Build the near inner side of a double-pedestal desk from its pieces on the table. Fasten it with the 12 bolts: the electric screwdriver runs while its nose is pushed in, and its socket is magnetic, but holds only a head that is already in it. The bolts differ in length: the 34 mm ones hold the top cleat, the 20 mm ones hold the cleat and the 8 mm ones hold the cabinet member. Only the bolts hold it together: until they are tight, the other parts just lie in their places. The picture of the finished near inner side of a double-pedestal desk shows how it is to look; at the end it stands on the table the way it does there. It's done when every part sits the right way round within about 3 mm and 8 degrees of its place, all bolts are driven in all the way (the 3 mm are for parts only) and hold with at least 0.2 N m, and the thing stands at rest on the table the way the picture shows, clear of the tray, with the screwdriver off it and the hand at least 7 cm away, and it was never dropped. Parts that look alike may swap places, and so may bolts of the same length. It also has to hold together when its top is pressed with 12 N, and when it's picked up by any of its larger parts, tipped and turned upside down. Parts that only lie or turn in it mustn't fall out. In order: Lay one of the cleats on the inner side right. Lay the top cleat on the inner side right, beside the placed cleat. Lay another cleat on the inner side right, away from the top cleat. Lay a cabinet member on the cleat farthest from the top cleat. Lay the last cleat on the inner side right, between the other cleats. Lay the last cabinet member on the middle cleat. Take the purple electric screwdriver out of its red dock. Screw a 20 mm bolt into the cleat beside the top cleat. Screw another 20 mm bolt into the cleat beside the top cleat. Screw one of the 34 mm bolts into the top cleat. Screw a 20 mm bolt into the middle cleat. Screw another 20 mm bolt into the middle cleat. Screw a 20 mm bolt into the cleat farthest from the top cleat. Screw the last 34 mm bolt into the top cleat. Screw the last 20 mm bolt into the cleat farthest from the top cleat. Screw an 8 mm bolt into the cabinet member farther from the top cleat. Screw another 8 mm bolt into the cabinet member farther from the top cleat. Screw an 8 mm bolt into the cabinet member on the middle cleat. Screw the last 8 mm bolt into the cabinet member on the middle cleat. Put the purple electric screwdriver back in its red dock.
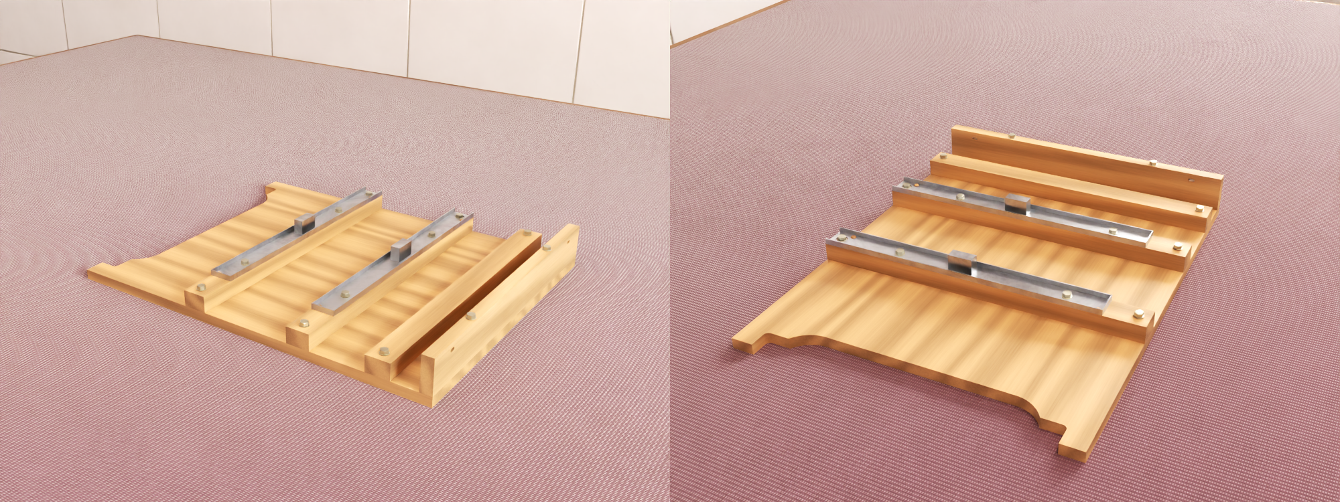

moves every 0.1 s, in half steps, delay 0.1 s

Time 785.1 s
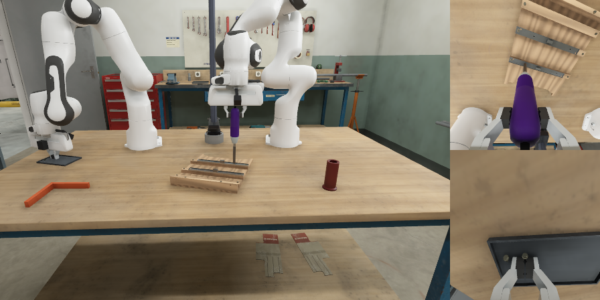C520 R315607519499600499595501467002e360457539 L513554489499600501400499496033e571443574

hold
R500500500
hold
hold
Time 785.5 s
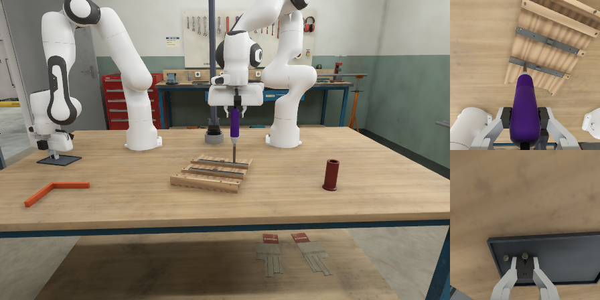C520 R315607519499600499595500468002e359457539 L513554489499600501400499497033e571443573

R500500500
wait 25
R500496500
R500488500 L499500498
R504478499499502498500 L499504498
R510468492501504497500 L500506500
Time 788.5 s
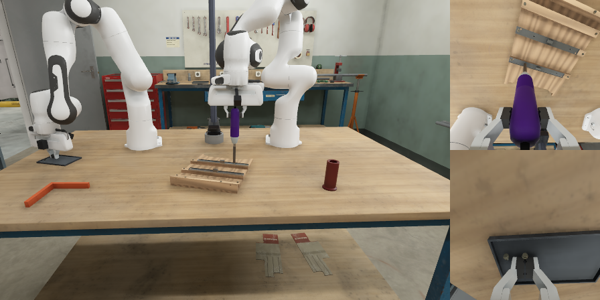C520 R315605519499600499595500468002e361456540 L513555488499600501400499497033e570443573

R525460481500508494500 L500506500
R541458467501512489500 L500508500
R558462453503516484500 L500508500
R571468442504520482500 L500508500
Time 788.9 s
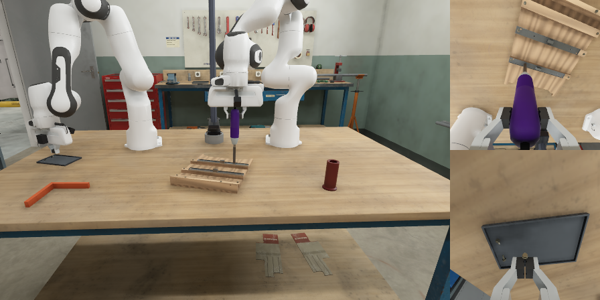C520 R321597514505600498592495461002e372450543 L513555488499600501400499497033e570443572

R582472438504522482500
R587476439504520480500 L501508502
R587478439504518480500
R590480442504518482500 L501508502
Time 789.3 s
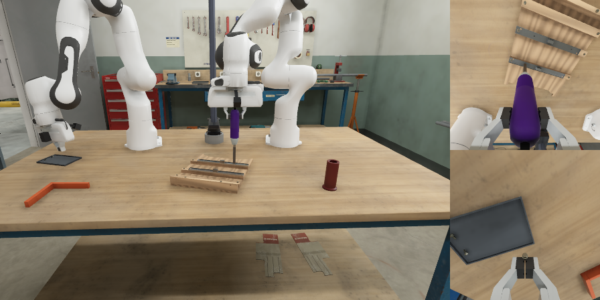C520 R338592502518598500583485447002e381447544 L513556488500600501400500497033e570443572

R593482445505518484500
R597488450505518484500 L501508502
R601490455505518484500 L501508502
R602490459507516483500
